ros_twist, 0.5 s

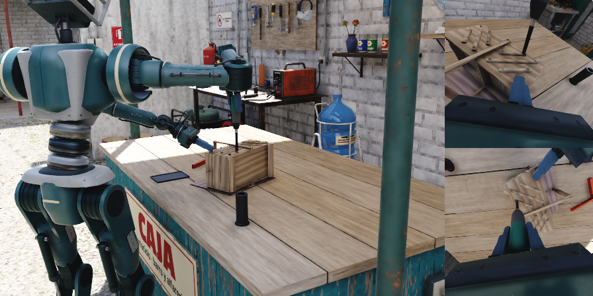R 433 -417 325, 14 -10 -99, 58 82 0, 32. L 421 -312 169, 12 -87 -47, -99 -13 -1, 0. Base. Camera -1197 -972 599, 91 34 -24, 35 -94 -3

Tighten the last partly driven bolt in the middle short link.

right_twist: {linear: {x: 0.001, y: -0.001, z: -0.018}, angular: {x: 0.00, y: 0.00, z: 0.00}}
right_gripper: {position: 0.000}
left_twist: {linear: {x: 0.000, y: 0.000, z: 0.000}, angular: {x: 0.00, y: 0.00, z: 0.00}}
left_gripper: {position: 0.000}
cmd_vel: {linear: {x: 0.000, y: 0.000}, angular: {z: 0.000}}
